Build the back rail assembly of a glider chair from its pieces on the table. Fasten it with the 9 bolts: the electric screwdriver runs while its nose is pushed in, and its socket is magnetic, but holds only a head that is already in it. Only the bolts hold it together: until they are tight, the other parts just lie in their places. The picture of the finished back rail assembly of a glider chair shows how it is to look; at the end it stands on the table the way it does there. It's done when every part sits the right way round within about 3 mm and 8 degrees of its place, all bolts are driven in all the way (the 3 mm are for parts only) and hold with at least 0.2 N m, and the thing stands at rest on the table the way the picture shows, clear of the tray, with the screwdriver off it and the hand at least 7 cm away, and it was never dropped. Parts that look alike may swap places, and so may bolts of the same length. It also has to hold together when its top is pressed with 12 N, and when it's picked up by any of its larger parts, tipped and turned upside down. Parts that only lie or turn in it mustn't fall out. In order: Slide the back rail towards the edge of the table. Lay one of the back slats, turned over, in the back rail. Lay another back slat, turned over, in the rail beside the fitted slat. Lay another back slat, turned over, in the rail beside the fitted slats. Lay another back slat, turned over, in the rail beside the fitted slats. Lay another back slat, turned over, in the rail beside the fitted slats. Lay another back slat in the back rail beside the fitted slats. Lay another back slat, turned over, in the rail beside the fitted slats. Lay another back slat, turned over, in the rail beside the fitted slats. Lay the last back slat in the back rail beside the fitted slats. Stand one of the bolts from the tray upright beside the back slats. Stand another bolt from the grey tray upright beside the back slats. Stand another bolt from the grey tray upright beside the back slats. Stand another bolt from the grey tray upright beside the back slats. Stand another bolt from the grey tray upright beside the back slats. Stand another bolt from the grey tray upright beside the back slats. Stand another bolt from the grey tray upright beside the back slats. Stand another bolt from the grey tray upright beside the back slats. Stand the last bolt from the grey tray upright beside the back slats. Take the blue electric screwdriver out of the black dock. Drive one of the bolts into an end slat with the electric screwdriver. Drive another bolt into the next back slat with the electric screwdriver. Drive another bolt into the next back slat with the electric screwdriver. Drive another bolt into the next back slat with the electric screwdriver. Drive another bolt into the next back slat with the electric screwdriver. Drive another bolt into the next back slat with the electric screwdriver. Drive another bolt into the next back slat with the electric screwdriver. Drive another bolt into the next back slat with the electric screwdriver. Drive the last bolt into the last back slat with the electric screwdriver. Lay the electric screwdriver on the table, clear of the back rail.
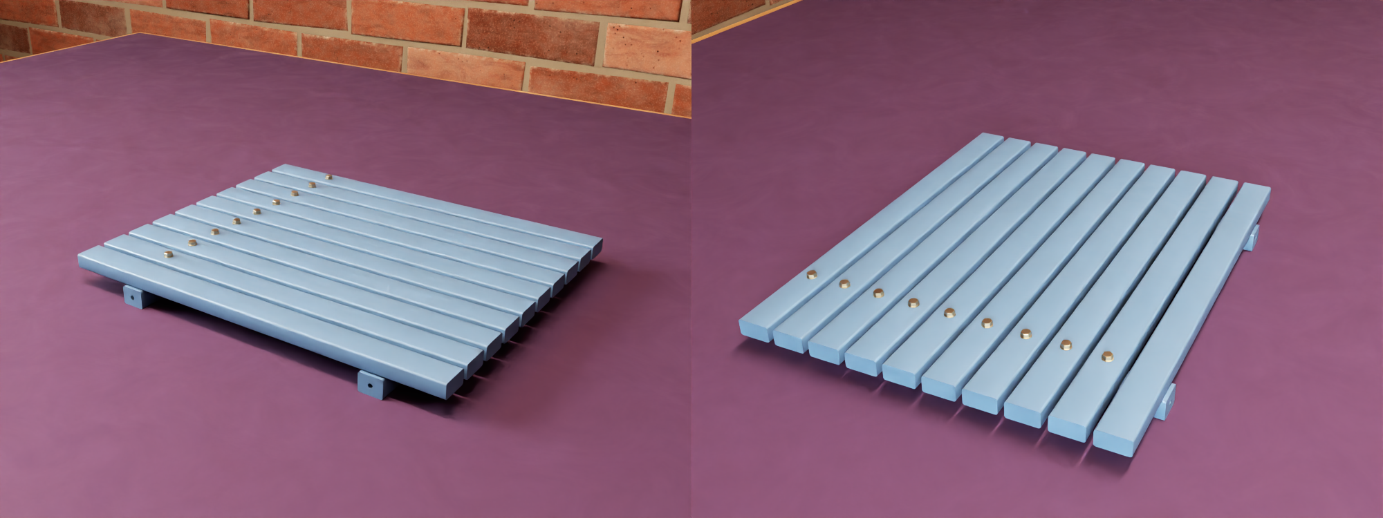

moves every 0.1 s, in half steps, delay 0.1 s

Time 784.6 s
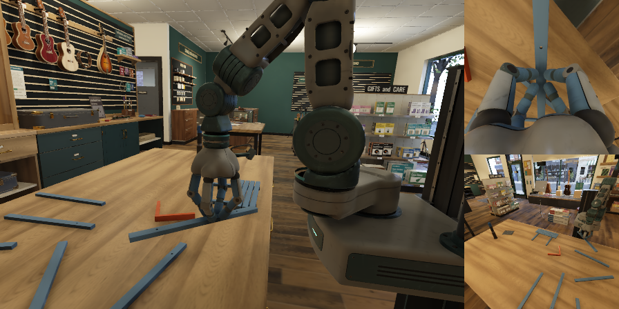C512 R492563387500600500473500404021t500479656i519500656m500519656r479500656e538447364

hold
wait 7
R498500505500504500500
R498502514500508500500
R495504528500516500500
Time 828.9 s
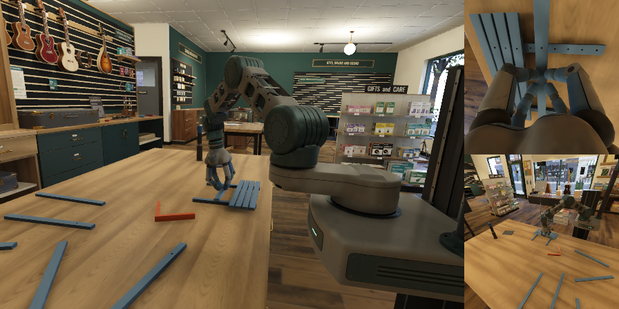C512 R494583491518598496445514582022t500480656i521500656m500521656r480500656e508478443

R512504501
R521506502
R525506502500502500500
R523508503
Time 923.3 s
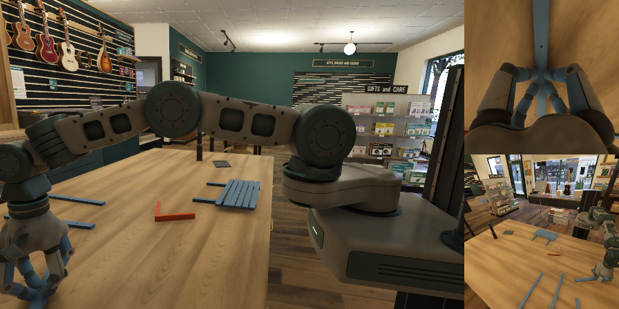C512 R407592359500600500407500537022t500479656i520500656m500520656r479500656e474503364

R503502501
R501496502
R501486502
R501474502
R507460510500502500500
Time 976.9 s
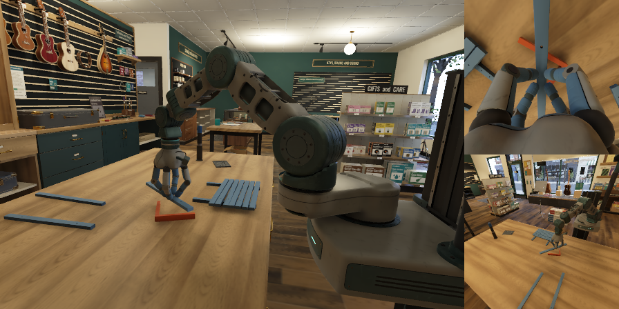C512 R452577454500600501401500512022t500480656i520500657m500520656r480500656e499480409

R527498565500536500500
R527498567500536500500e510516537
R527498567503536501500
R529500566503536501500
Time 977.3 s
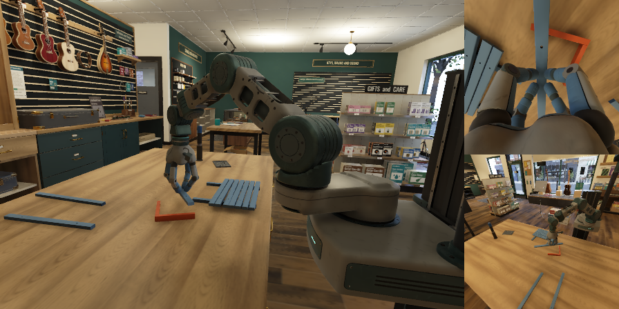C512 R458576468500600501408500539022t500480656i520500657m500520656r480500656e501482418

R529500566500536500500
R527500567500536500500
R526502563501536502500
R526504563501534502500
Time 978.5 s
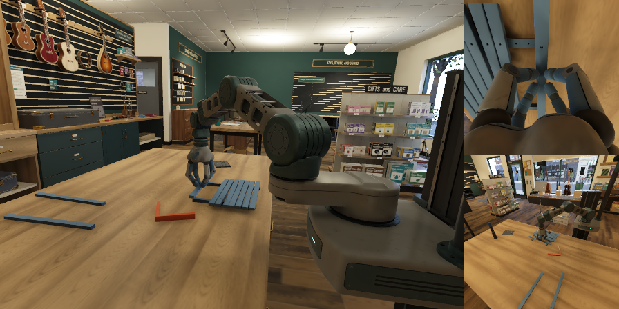C512 R470583498500600501443499582022t500480656i520500657m500520656r480500656e505492440

hold
hold
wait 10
R501502497
R500504496
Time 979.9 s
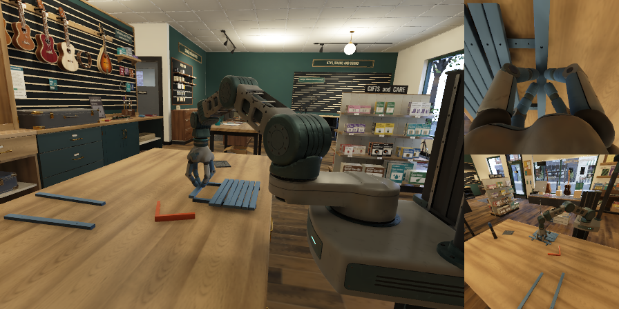C512 R471583498500600501443499582022t500480656i520500657m500520656r480500656e505492439

R499508492
R499510487
R497514484
R496514482
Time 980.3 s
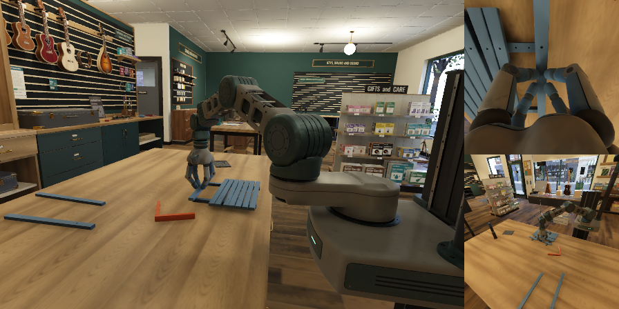C512 R470585495500600501443499582022t500480656i520500657m500520656r480500656e504492438

R497514484
R499510487e500508489
R498508490
R498504495
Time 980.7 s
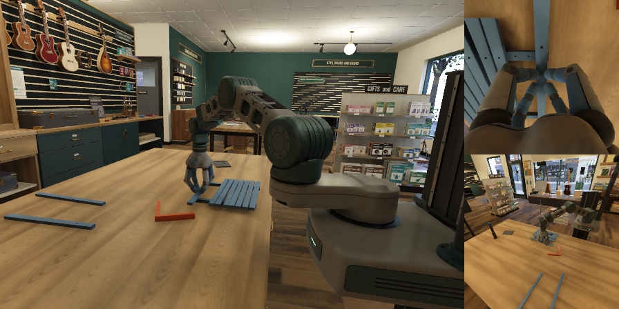C512 R470588492500600501443499582022t500480656i520500657m500520656r480500656e504493436

hold
R500500500
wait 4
Rt500510495i483500491m500485492r515500492
Rt500500498i495500496m500496497r504500497
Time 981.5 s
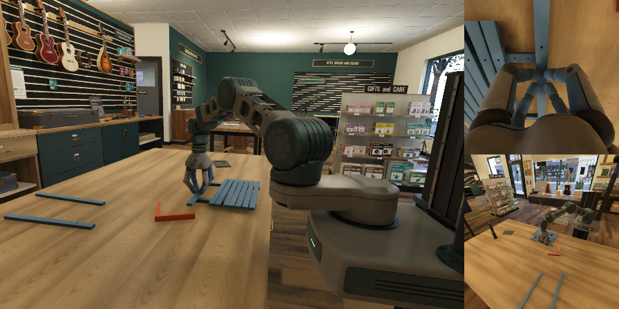C512 R469588492500600501443499582022t500480656i520500657m500520656r480500656e504493436

Rt500488501i511500500m500511501r489500501
Rt500484502i517500501m500517502r483500502
Rt500485502i518500502m500517502r483500502
Ri510500501m500510501r490500501
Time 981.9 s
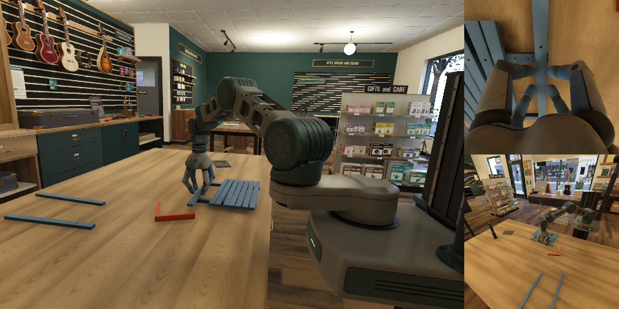C512 R469588492500600501443499582050t500465658i534500657m500534657r466500658e504493436

Rm500504500r497500500
Rm500501500
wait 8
R500494500
R501488502500504500500
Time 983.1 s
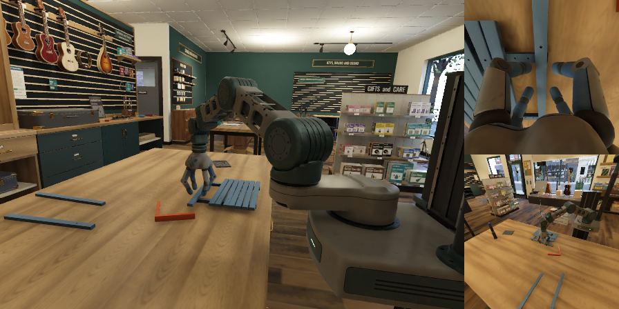C512 R469588492500600501443499582057t500462658i538500658m500538657r463500658e504493436

R502482505500510500500
R502480510500518500500
R504482514500532500500
R504486520500544500500
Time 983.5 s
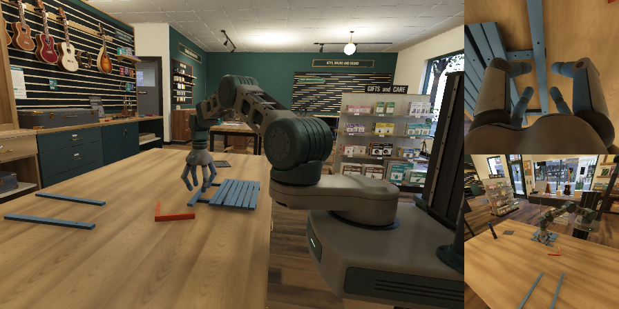C512 R470584494501600501455499589057t500462658i538500658m500538657r463500658e505492436

R506490528498554501500
R506494532499560503500
R505498531501562502500
R505496531500564500500
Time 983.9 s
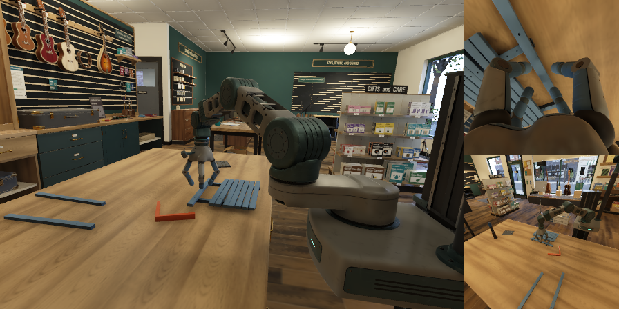C512 R471582500500600501497499600057t500462658i538500658m500538657r463500658e505494441

R505496531500564500500
R508498532500562500500
R507496530501562502500e505520522
R507496530501562502500
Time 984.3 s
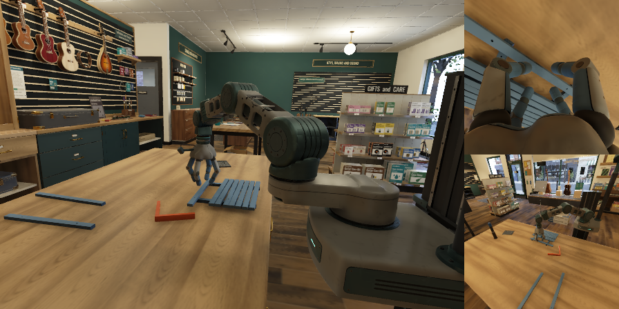C512 R472581507501600501543499591057t500462658i538500658m500538657r463500658e506497446

R508498532500562500500
R506496532500564500500
R505498531500564500500
R504498529501562502500
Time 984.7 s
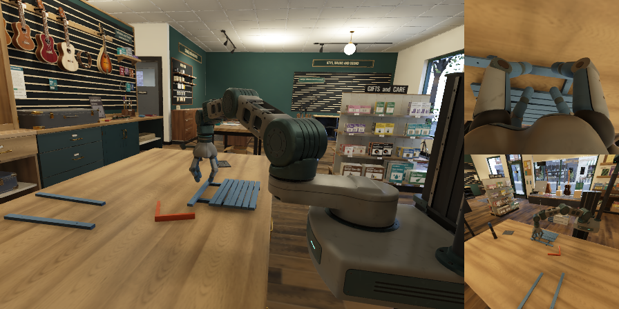C512 R474581513501600500579499561057t500462658i538500658m500538657r463500658e507501451

R505498531501562502500
R506496532500562500500
R507496534500562500500
R505498531500560500500
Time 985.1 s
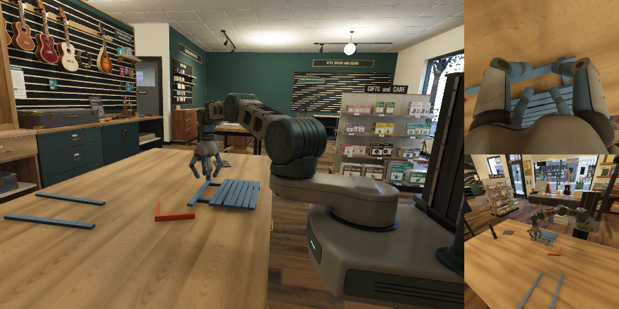C512 R475580520501600500598499519057t500462658i538500658m500538657r463500658e508505458

R505496526501554502500
R504498520501544502500
R503498516500530500500
R500498511500518500500
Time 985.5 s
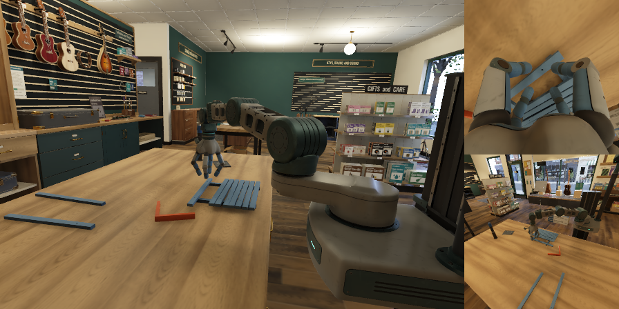C512 R475580525500600500599499486057t500462658i538500658m500538657r463500658e510508462

hold
hold
R500500500500500500500
hold
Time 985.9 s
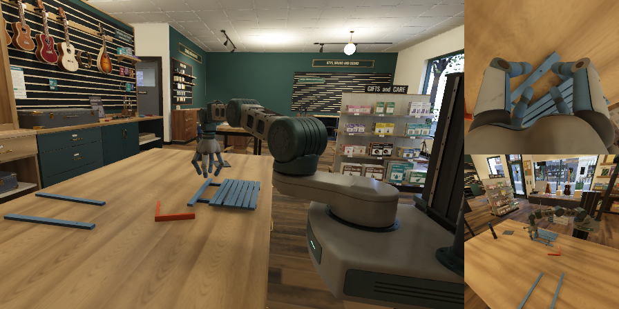C512 R475579525500600500598500482057t500462658i538500658m500538657r463500658e510508463

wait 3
Rt500499500i502500501m500501500r497500501
Rt500488503i518500504m500513503r481500504
Rt500468505i547500502m500532505r449500500
Rt500455501i564500492m500542502r435500491
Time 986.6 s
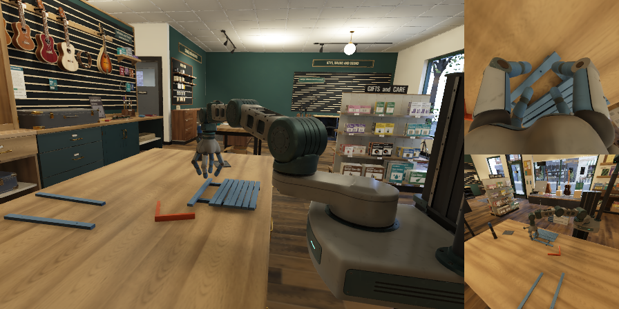C512 R475579525500600500598500482071t500454660i547500660m500544659r452500661e510508463

Rt500459496i565500479m500539498r442500484
Ri538500483m500529495r464500484
Ri519500488m500516496r481500488
Ri511500491r488500491
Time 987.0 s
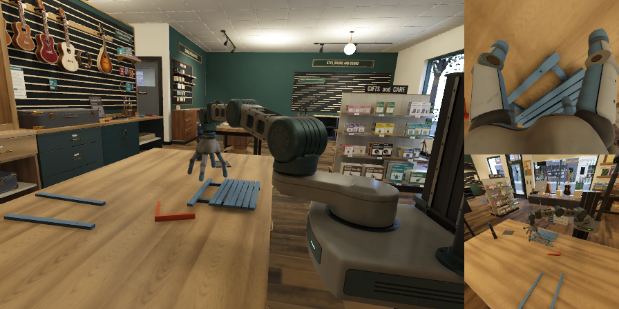C512 R475579525500600500598500482161t500408658i615500646m500589659r387500647e510508463

Rr491500492
hold
Rt500501500m500499500
Rt500512500m500488500
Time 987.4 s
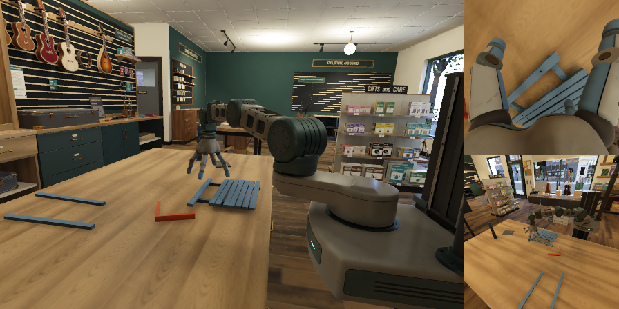C512 R475579525500600500598500482161t500407658i623500639m500593658r377500639e510508463

hold
R500502500t500511499m500489499
Rt500511499m500490499
Rt500512500m500489500
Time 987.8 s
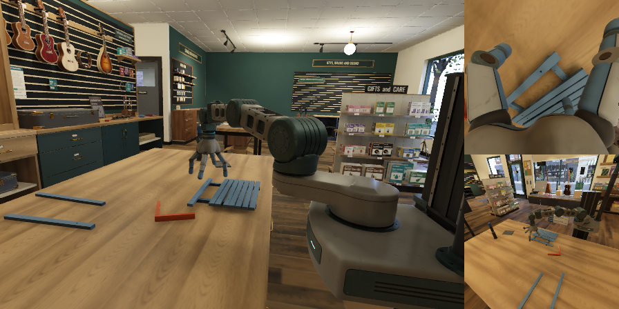C512 R475580525500600500598500482140t500421657i623500638m500580658r376500638e510508463

Rt500513500m500488500
Rt500513500m500488500
Rt500512500m500488500
Rt500512500m500488500
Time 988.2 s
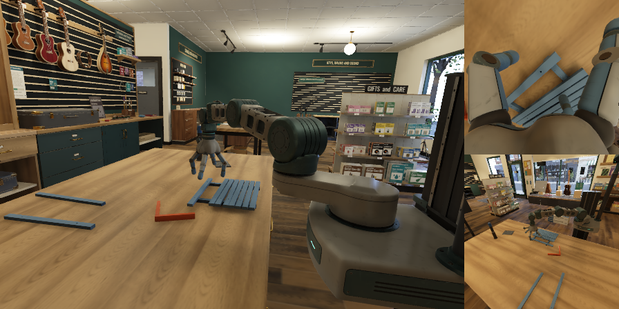C512 R475580525500600500598500482110t500438657i623500638m500566658r376500638e510508463

Rt500512500m500488500
Rt500512500m500488500
Rt500512500m500488500
Rt500512500m500488500
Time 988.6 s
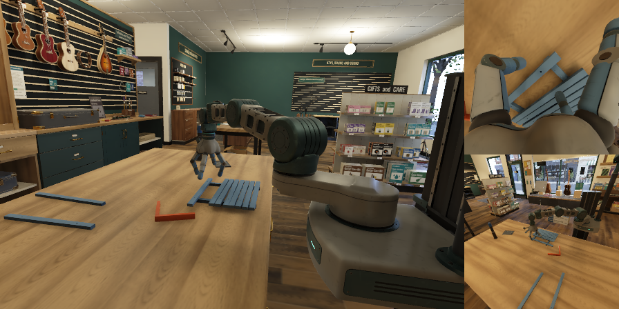C512 R475580525500600500598500482077t500455657i623500638m500550658r376500638e510508463

Rt500512500m500488500
Rt500505500m500488500
Rt500505500m500493500
Rm500494500
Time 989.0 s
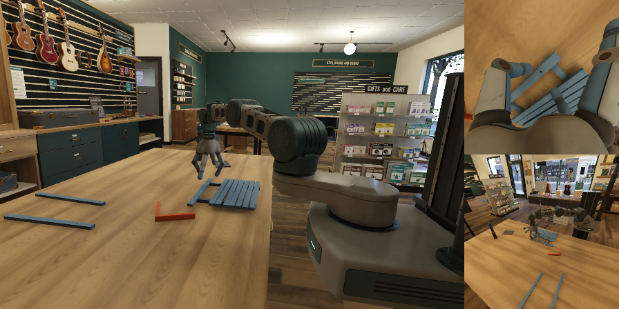C512 R475580525500600500598500482054t500465657i623500638m500538658r376500638e510508463

Rt500503499m500496499
Rt500507497i496500503m500489496r502500502
Rt500511496i493500506m500483494r506500505
Rt500508498m500487496r507500506
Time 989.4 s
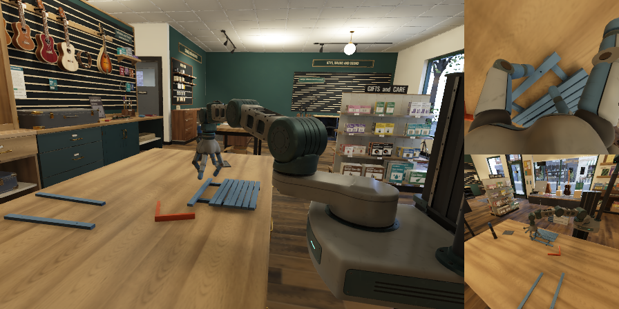C512 R475580525500600500598500482039t500471655i621500640m500529656r377500639e510508463

R502502499t500494503i504500497m500506503r498500498
R500506500
R500508500
R500512500m500505501
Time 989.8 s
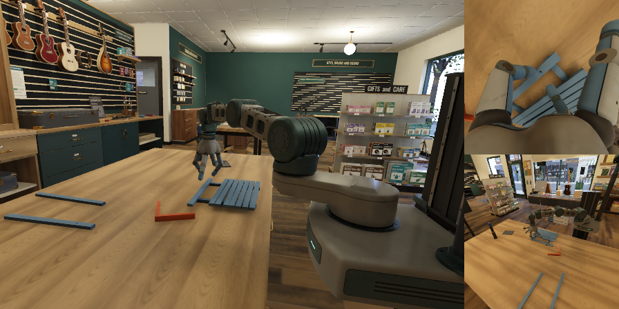C512 R475581525500600500598500482042t500469657i623500639m500529657r377500639e510508463

R500520500
R499528498
R499534498
R499530498
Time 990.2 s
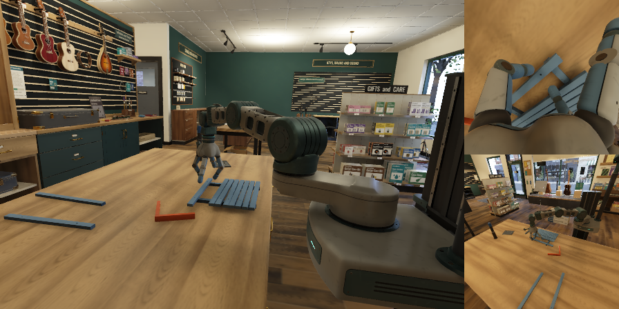C512 R475585525500600500598499482046t500468658i624500638m500532657r376500638e510511463

R500524500
R500518500
R500512500
R500506500
